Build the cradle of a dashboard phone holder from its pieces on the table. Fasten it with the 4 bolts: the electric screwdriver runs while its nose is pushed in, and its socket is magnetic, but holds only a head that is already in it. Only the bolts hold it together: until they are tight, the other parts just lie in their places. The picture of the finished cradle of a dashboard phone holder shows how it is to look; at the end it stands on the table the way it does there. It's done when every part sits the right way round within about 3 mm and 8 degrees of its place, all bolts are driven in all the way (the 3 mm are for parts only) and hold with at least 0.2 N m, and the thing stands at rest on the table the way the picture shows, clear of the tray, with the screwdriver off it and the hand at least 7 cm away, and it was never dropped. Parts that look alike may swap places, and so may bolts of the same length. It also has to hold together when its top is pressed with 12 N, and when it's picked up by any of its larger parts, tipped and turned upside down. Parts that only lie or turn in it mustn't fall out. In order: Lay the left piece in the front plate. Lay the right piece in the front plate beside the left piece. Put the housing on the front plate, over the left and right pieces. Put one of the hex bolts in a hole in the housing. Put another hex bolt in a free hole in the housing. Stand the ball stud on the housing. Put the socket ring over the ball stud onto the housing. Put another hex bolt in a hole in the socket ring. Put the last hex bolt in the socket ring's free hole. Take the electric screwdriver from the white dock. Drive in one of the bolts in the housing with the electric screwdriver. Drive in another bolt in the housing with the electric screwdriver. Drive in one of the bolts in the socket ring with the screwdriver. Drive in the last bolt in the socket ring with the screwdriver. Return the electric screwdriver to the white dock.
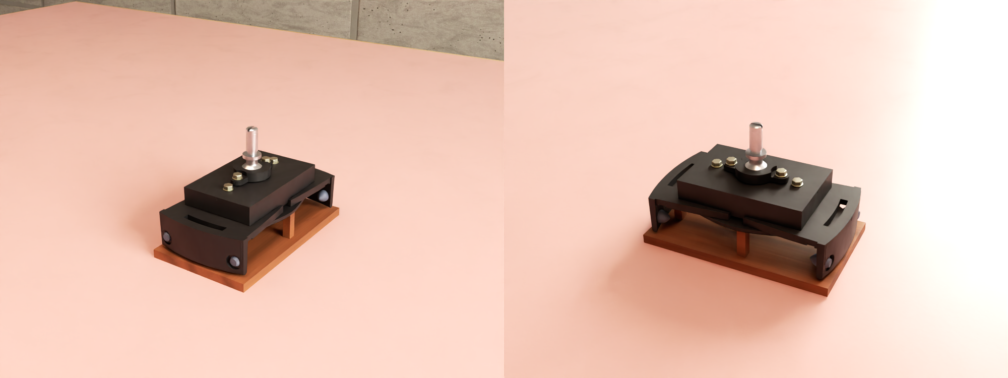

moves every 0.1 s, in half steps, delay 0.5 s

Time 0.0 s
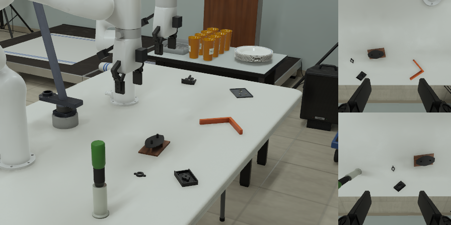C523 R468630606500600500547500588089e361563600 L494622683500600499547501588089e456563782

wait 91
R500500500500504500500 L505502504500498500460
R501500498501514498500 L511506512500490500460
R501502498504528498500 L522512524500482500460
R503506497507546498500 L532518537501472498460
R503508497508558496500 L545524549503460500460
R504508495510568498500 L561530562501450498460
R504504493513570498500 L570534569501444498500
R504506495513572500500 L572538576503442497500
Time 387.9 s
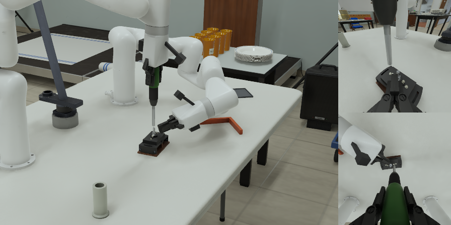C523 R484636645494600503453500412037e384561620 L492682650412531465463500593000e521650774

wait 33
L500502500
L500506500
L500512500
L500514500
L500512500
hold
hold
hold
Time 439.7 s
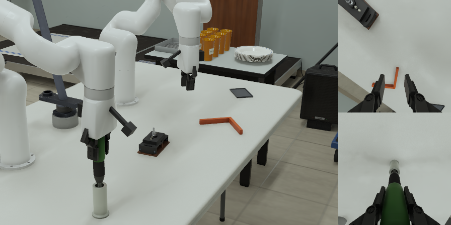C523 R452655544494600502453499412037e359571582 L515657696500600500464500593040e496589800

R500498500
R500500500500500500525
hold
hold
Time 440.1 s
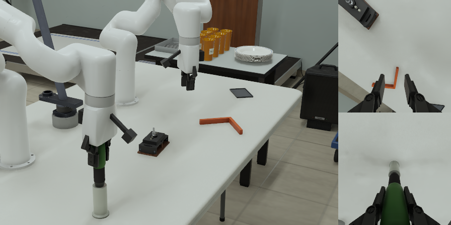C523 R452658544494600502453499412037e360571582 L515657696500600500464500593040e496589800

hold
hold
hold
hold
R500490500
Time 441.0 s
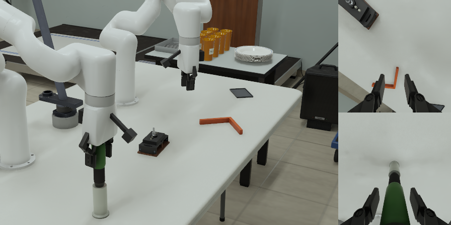C523 R452658544494600502453499412062e359571582 L515657696500600500464500593040e496589800

R500438500
R498450499
R497462500
R499480502
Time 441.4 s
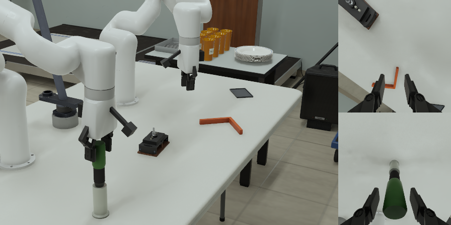C523 R452652544494600502453499411062e359570583 L515657696500600500464500593040e496589800

hold
hold
hold
hold
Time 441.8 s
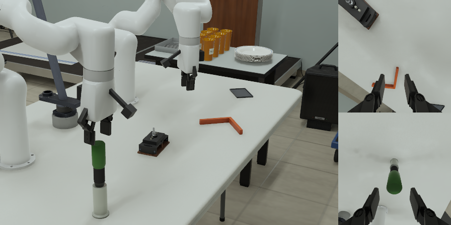C523 R452640544494600502454499411062e358570585 L515657696500600500464500593040e496589800

hold
hold
hold
hold
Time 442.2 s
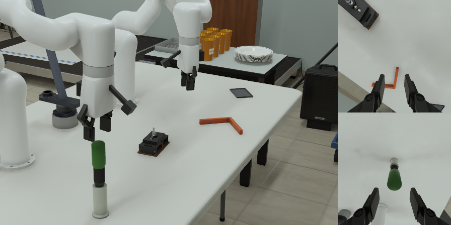C523 R452639544494600502453499412062e358569585 L515657696500600500464500593040e496589800

hold
hold
hold
hold
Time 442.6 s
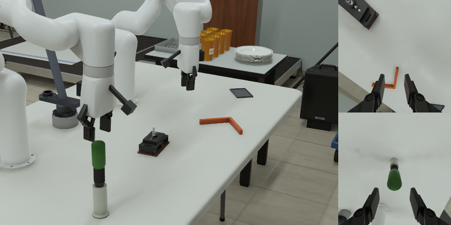C523 R452639544494600502453499412062e358569585 L515657696500600500464500593040e496589800

hold
hold
hold
hold
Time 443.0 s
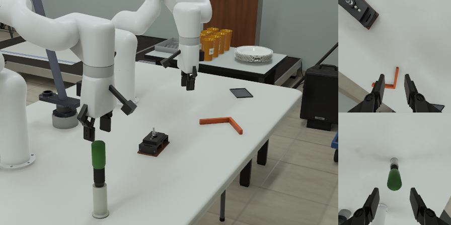C523 R452639544494600502453499412062e358569585 L515657696500600500464500593040e496589800

done
